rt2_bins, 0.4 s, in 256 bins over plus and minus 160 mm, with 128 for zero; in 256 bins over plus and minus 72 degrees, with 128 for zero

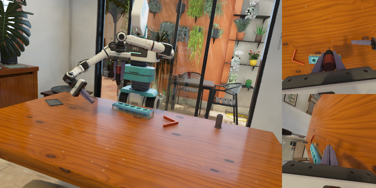R 523 -142 79, 9 86 -51, 16 -51 -84, 2. L 519 50 270, -1 0 -100, 2 -100 -1, 34. Base. Camera 1725 634 500, -92 -32 -23, -35 93 10

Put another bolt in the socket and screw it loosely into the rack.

0 125 181 136 140 66 149 255 128 128 128 128 128 128 255 128 128 128
